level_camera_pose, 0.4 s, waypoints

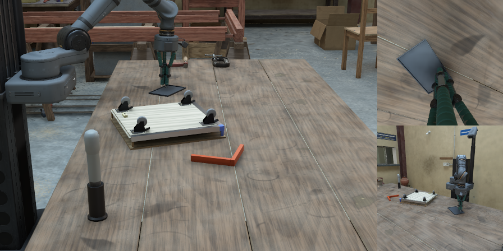R -108 617 2344, -7 100 -4, -94 -5 34, 7. Base. Camera 649, 0 33 94, 100 1 0
R473654836493600496406495534007 B500500500

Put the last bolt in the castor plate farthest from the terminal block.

R473656837493600498418495557009
